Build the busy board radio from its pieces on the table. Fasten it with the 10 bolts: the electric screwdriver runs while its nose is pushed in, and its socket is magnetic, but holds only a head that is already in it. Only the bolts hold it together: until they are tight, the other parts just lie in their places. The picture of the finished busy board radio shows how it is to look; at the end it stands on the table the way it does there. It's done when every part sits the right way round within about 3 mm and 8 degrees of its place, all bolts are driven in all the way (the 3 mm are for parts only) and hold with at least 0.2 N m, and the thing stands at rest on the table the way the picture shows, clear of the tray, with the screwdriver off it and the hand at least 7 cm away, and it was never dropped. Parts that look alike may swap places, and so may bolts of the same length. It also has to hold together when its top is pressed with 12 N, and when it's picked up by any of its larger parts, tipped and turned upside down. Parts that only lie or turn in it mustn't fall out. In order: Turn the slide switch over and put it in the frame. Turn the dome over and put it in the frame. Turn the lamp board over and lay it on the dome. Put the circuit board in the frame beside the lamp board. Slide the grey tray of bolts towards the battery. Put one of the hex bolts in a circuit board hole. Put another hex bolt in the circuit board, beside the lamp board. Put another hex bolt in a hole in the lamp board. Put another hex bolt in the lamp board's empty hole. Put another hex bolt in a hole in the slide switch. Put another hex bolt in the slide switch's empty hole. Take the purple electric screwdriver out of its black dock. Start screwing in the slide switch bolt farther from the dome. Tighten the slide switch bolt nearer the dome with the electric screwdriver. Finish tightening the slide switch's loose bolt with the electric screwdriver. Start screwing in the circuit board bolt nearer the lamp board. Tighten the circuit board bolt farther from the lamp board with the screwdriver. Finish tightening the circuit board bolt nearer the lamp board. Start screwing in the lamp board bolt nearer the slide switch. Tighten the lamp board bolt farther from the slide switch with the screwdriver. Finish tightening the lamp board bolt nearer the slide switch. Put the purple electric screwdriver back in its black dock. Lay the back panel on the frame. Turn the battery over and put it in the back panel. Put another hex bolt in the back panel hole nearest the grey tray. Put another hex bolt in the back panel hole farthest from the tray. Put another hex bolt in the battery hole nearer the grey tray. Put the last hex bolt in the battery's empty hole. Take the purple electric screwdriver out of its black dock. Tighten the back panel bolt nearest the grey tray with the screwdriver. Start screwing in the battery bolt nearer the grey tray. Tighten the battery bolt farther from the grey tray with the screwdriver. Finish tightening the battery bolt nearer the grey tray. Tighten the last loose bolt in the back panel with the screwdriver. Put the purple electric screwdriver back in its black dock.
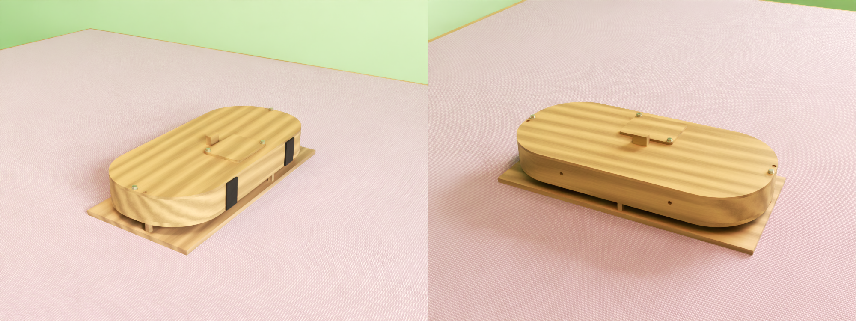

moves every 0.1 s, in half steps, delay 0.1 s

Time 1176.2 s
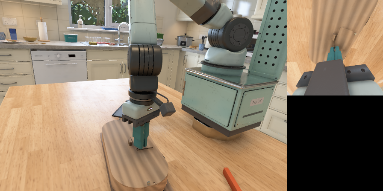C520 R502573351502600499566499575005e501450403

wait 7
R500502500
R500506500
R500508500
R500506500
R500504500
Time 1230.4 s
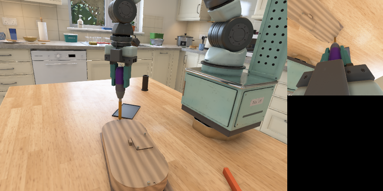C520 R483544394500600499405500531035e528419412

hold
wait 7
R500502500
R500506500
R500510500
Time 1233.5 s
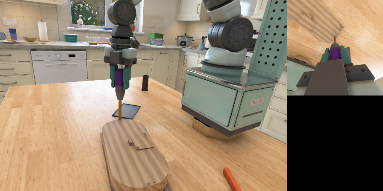C520 R483545394501600499405501531035e527420412

hold
hold
hold
hold
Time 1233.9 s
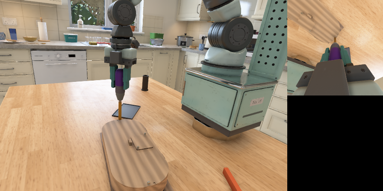C520 R483546394501600500405501531035e527421412

hold
hold
hold
hold
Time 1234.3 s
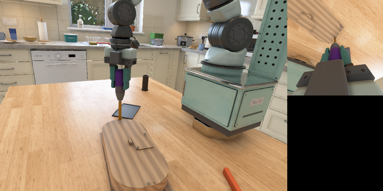C520 R483546394501600500405501531035e527421412

hold
R500510500
hold
hold
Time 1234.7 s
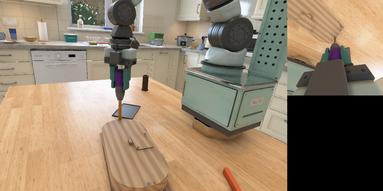C520 R483546394501600500405501531035e527421412

R501508502
hold
hold
R500508500
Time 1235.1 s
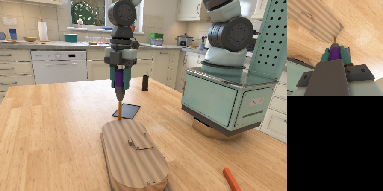C520 R483546394500600499405501530035e527421412

R500510500
hold
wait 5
Re491506505
hold
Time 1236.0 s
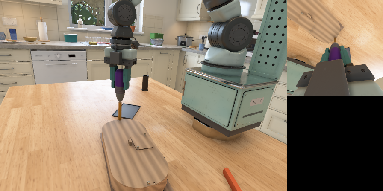C520 R483546394501600500405501531035e527421412

hold
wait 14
R500508500500500500500
R498506501499500498500
R494504502498500494500
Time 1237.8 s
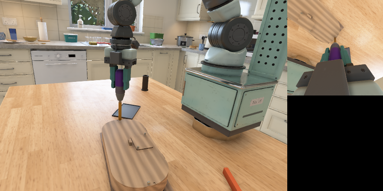C520 R483546394501600500405501531035e526421413

R489504504497500491500
R483506506495500487500
R477506508493500481500
R472508510492500477500
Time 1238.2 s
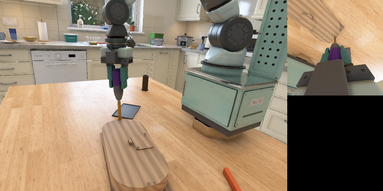C520 R481545395508600497405508531035e523423416

R470508511491500476500
R470510511491500476500
R470510511491502476500
R472510510491502476500
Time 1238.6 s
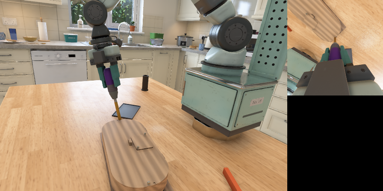C520 R475546397526596491409528530035e513432422

R476508509493500479500
R480504505495500485500
R486500503497500491500
R492498503498500494500
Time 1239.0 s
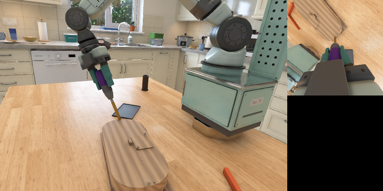C520 R470547398541590486414543528035e505442425

hold
R496494501
R494488502
R494486502
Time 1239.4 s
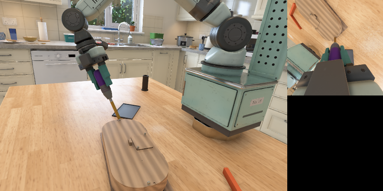C520 R469547399543589485415546528035e504443426

hold
hold
hold
hold
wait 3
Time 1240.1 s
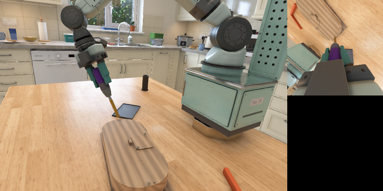C520 R468546399543589485415545528035e504443426

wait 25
R502496499
R503494497
R506490494503504501500
R513488489508508504500
R523484481513512506500
